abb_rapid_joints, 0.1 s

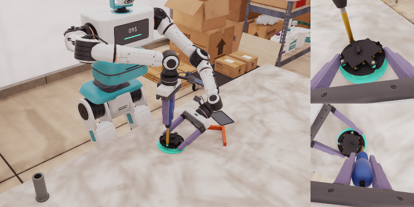R joints 104 25 -107 82 -76 81 34, 522 -126 164, 0 0 -100, 35 -94 0, 35. L joints 58 15 -77 51 129 -59 87, 509 -79 23, -15 -87 -48, -99 17 0, 107. Torso joints 333. Base. Camera 1320 -933 911, -63 58 -51, 67 74 1
T_ROB_R: MoveAbsJ [104.2,25.4,-107.0,82.4,-75.9,80.9,34.0], vmax, fine, tool0;
T_ROB_R: g_MoveTo 34.5;
T_ROB_L: MoveAbsJ [57.7,14.7,-77.2,51.1,129.3,-59.2,87.4], vmax, fine, tool0;
T_ROB_L: g_MoveTo 107.1;
Set_torso [333.2];
Set_base [0.0,0.0,0.0];

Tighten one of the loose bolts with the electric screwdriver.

T_ROB_R: MoveAbsJ [103.8,25.5,-107.1,82.4,-76.0,80.5,33.9], vmax, fine, tool0;
T_ROB_R: g_MoveTo 24.6;
T_ROB_L: MoveAbsJ [57.7,14.5,-77.5,50.9,128.8,-58.7,87.6], vmax, fine, tool0;
T_ROB_L: g_MoveTo 101.5;
